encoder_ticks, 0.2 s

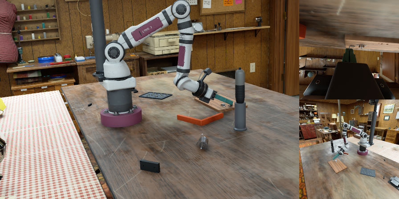R joints 21 56 132 136 81 -25, 453 -90 35, 88 1 -48, -1 100 2, 1. Camera -315 -1402 450, 29 92 -25, 95 -32 -7
2290,2684,3548,3596,2970,1763,1

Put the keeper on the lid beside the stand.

2294,2727,3537,3561,3057,1717,0
